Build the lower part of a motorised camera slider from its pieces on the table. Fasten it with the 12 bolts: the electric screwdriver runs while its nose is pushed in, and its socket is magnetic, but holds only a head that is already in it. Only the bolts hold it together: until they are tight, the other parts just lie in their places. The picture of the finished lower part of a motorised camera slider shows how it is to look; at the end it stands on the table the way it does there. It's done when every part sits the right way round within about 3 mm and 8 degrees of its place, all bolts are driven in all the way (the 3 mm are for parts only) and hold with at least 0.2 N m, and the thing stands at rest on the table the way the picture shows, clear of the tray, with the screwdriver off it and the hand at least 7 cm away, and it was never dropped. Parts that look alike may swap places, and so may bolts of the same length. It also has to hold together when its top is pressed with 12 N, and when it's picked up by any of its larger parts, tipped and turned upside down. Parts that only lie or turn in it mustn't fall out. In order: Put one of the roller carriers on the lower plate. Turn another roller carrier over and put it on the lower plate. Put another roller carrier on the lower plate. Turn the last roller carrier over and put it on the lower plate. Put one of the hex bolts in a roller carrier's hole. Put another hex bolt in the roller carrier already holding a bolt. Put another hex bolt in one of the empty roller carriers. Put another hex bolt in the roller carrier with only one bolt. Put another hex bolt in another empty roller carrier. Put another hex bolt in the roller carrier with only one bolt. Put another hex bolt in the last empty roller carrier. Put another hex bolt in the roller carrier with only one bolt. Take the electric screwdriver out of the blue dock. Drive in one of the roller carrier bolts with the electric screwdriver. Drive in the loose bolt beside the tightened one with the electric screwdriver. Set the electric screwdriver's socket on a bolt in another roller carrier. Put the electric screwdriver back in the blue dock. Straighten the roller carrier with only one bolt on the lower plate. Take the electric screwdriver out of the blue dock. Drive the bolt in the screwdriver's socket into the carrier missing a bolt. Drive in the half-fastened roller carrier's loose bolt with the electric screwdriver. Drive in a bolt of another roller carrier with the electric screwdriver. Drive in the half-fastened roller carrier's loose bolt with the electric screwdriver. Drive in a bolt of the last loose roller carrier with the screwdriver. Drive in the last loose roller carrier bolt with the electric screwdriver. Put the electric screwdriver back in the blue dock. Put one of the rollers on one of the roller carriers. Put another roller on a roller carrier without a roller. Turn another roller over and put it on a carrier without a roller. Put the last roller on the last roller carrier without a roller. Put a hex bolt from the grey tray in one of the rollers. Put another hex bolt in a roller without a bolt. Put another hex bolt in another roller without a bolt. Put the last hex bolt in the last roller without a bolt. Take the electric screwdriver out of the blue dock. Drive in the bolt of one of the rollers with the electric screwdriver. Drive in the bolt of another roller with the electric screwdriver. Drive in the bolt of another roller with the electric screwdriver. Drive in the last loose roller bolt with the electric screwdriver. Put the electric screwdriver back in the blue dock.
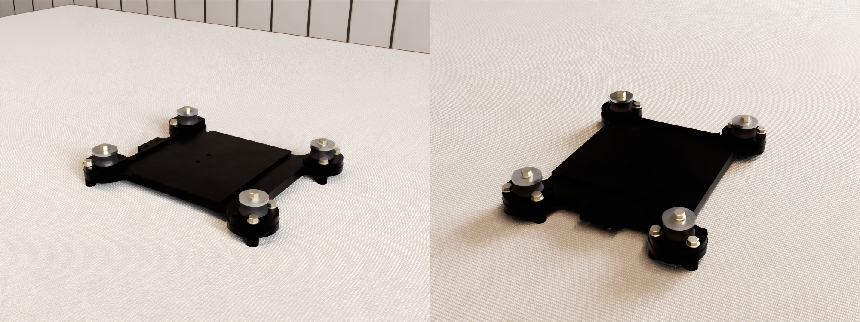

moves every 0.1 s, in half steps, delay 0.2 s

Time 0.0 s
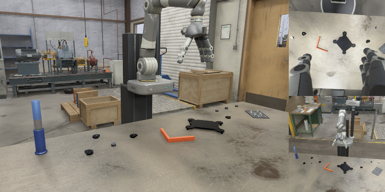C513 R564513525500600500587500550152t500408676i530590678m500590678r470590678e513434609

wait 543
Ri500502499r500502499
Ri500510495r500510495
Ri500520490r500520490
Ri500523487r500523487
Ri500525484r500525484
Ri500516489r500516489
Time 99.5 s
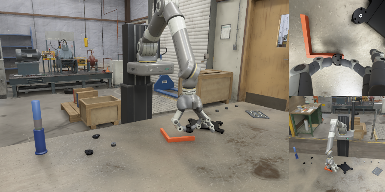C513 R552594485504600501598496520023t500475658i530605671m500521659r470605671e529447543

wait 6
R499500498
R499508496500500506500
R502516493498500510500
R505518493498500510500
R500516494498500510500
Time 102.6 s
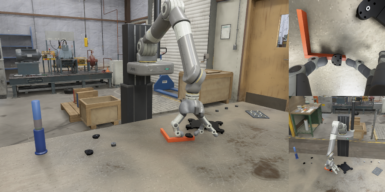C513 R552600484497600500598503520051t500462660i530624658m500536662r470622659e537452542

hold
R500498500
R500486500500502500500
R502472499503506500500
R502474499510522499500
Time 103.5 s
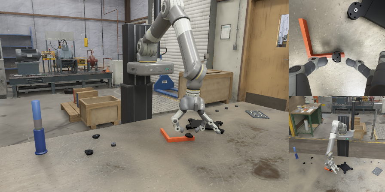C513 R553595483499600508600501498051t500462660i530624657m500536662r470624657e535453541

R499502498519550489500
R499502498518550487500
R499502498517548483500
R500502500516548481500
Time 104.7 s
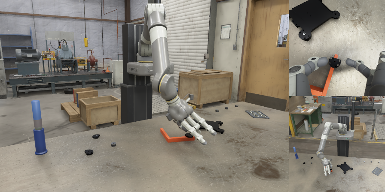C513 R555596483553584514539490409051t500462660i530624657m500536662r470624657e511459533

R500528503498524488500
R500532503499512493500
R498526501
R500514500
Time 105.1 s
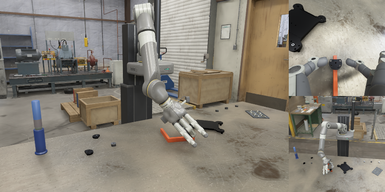C513 R555600484565576497509488401051t500462660i530624657m500536662r470624657e497462532

hold
hold
hold
hold
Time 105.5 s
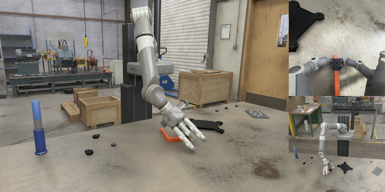C513 R555602483566575496509487401051t500462660i530624657m500536662r470624657e496463532

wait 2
Rt500508498m500493498
Rt500501500m500499500
Rt500502499i500496503m500498499r500496504
Ri500494505r500493506
Ri500493506r500493506
Ri500492506m500499500
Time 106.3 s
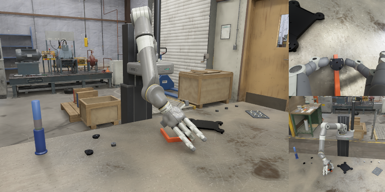C513 R555602483566575496509487401045t500465659i530622659m500533662r470623659e496463532

Ri500493505m500499500r500496503
Rm500499499
Rt500502499i500497502m500497498r500497502
Rt500502498i500497502r500497502
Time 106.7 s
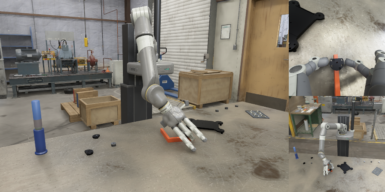C513 R555602483566575496509487401045t500465659i530614665m500532661r470617663e496463532

Rr500497502
Rt500504499m500497499r500497502
Rt500503500r500497502
hold
Rt500502500
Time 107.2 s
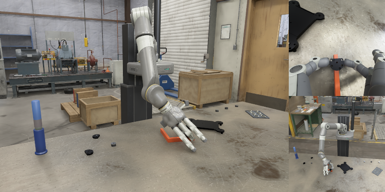C513 R555602483566575496509487401038t500468657i530611668m500529659r470612667e496463532

Rm500498500
hold
hold
Rm500497499
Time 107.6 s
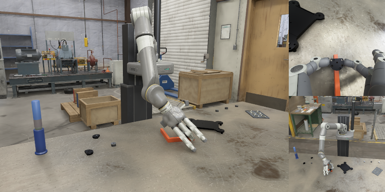C513 R555602483566575496509487401037t500468658i530611668m500529659r470611668e496463532

Rt500502499
hold
R500496500500502506500
R500490500497500521500t500502500
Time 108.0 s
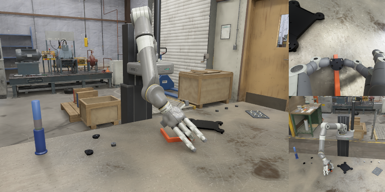C513 R555602483566575496509487401037t500469657i530611668m500529659r470611668e496463532

R501486502493500535500
R503486503491500545500
R501490502490500550500e615448537
R502494499492500546500
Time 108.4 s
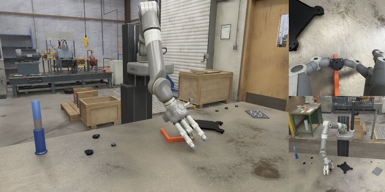C513 R554600484547588492512485402037t500469658i530610668m500529659r470611668e511453536

R500498500491500542500e619480538
R502500499492500541500e623492543
R502500499492500541500
R502500499491500539500e631516557
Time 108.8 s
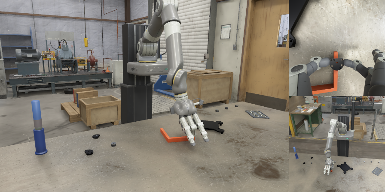C513 R553600483517598487516484403036t500469658i530610668m500529659r470611668e535448544

R503498500491500539500e623528561
R500500500492500541500
R501500502492500543500e622556570
R503500500490498547500
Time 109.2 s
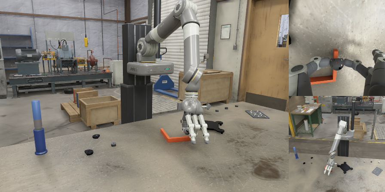C513 R553600483489598482521484404036t500469658i530610668m500529659r470611668e561454556

R499500498490498550500
R502500499489500552500
R504500499488500554500
R502500499488500554500
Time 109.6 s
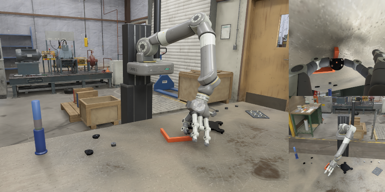C513 R552600483457587476527486405036t500469658i530610668m500529659r470611668e585472572

R500504500489498549500m500498500
R500506500492498533500
R500508500494500518500t500502499
Rm500497499
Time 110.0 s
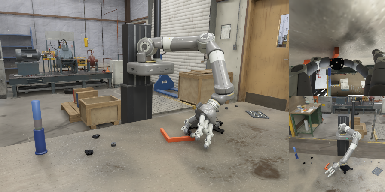C513 R552600483431566470531489406037t500469658i530610668m500529660r470611668e595496583

R498502501500498503500
hold
hold
hold
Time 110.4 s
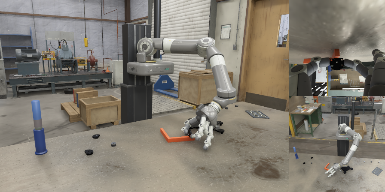C513 R552600483429564469532489406036t500469658i530610668m500529660r470611668e595498584

Rt500501500m500499500
Rt500499500m500501500
Rt500498500m500502500
Rt500496500m500503500
Rt500495501m500504500
Rt500494502i500505496m500505502r500505496
Ri500509493r500509493
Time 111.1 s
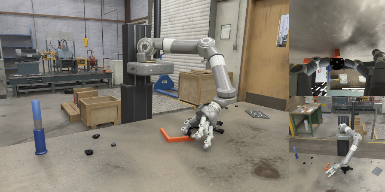C513 R552600483429564469532489406040t500468658i530610668m500531660r470611668e595498584

Rt500497502i500511492r500511492
Ri500508494r500509493
Ri500506495
Rr500502498
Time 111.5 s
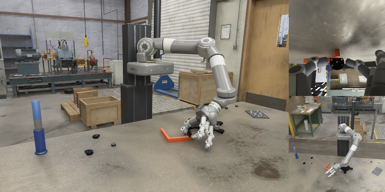C513 R552600483429564469532489406050t500462659i530618662m500535662r470619662e595498584

Rr500504496
hold
Ri500501499
hold
R500500500501502492500
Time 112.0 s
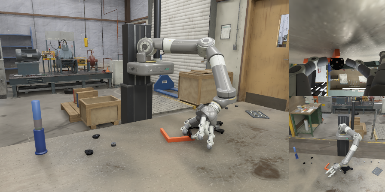C513 R552600483429564469532489406050t500462660i530624657m500535662r470621660e595498584

R500500500506502476500
R498500501509500461500
R498500501510500450500
R498500501510500447500
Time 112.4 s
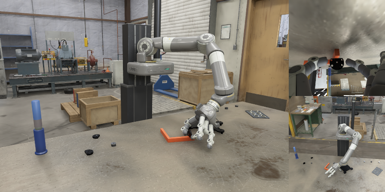C513 R552601483441575472529488405050t500462660i530625657m500535662r470621660e592487580

R499498498510500447500
R500498500511500448500e394396414
R500498500511500451500e390418423
R500498500509500455500e383436426
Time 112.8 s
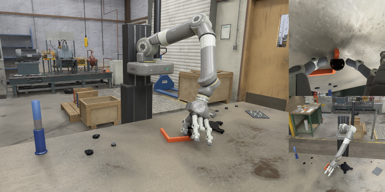C513 R552601483470593477525484404050t500462660i530625657m500535662r470621660e580467568

R499498498508500457500e374448428
R499498498509500458500e372462432
R497500500509500458500e371476437
R498500501511502457500e370490442
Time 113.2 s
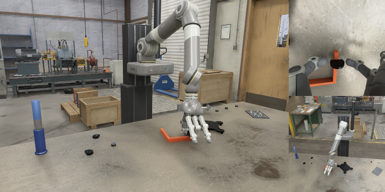C513 R553601483501599483520483403050t500462660i530625657m500535662r470621660e556453553

R498500501509500455500e376504450
R499500498510500453500e387518456
R500502500510500447500e391534458
R502502499512500443500
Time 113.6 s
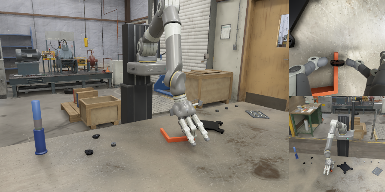C513 R554601484535593490514485402050t500462660i530625657m500535662r470621660e525451539

R499500498512500443500
R497500500510500447500
R500500500508502457500
R501500502507500471500
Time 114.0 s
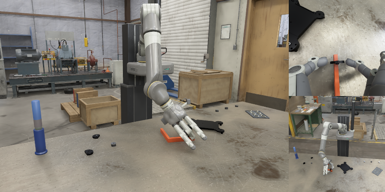C513 R554601484565576496509487401050t500462660i530625657m500535662r470621660e507459533

R501500502504500486500
hold
hold
hold
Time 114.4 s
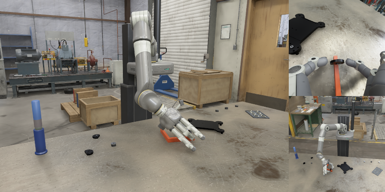C513 R555600484577564498507490401050t500462660i530625657m500535662r470621660e496468530

hold
hold
R499500498
R499502498
R499502498
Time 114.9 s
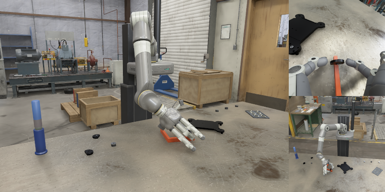C513 R555600484577563498506490401050t500462660i530625657m500535662r470621660e495469530

hold
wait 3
Rt500508497m500493498r500504497
Rt500501499i500500501m500499500
Rt500502499i500497503m500498499r500500499
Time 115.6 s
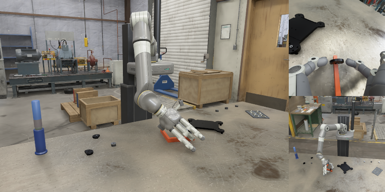C513 R555601483577563498506490401050t500462660i530625657m500535662r470621660e495469530

Rt500501498i500494505m500498498r500497503
Ri500493506r500492506
Ri500492506r500493506
Rt500503500i500493505m500497500r500493505
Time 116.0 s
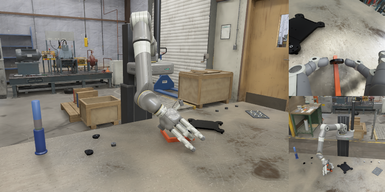C513 R555601483577563498506490401043t500465658i530621660m500531660r470622660e495469530

Rt500503500i500493505m500497500r500494504
hold
Rt500502500r500497502
Rt500502500i500498501m500498500
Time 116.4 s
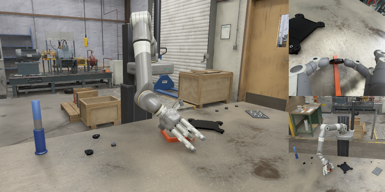C513 R555601483577563498506490401038t500468657i530612667m500529660r470612667e495469530

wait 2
Rt500502499m500497499
hold
R500498500498500504500
R502494499494500518500t500502500
R503492500493500532500
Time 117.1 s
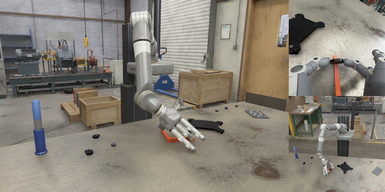C513 R555601483577563498506490401037t500468657i530610668m500529660r470611668e495469530

R505494503492500543500
R503496500491500552500
R501496502491500555500
R501498502490500553500e621458544
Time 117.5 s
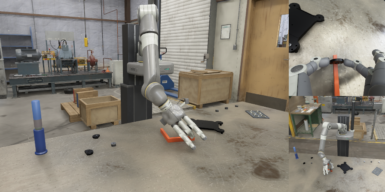C513 R555600483562578495509487401037t500469658i530610668m500529660r470611668e506459533

R502498499489500549500e614474545
R502498499489498546500e617488548
R501500502491498545500e623502553
R503500500492500543500e627516558
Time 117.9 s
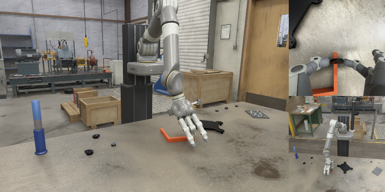C513 R554600483525596488515484402037t500469658i530610668m500529660r470611668e537449544

R502500499491500542500
R500500500491500542500e630544571
R503500500492500543500e622558573
R503500500490500547500e617576579
